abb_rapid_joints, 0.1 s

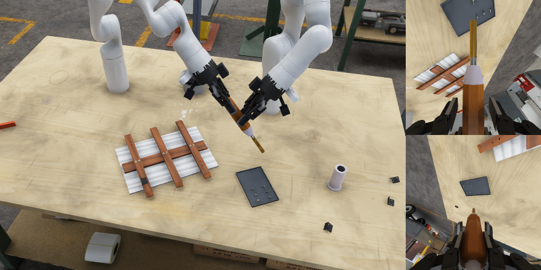R joints 36 26 -19 96 -19 22 -110, 399 206 278, 18 64 -75, -93 -15 -35, 30. L joints -42 7 -20 132 -58 50 -28, 404 251 243, 37 -58 -73, 93 16 34, 50. Camera 1254 307 1014, -69 -15 -71, -21 98 0
T_ROB_R: MoveAbsJ [36.4,25.7,-19.5,96.2,-19.2,21.7,-109.6], vmax, fine, tool0;
T_ROB_R: g_MoveTo 30.5;
T_ROB_L: MoveAbsJ [-42.1,7.0,-20.3,132.1,-57.7,49.5,-27.9], vmax, fine, tool0;
T_ROB_L: g_MoveTo 50.4;

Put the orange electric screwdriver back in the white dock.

T_ROB_R: MoveAbsJ [36.1,25.6,-19.8,96.3,-19.4,21.4,-109.3], vmax, fine, tool0;
T_ROB_R: g_MoveTo 0.0;
T_ROB_L: g_MoveTo 10.4;
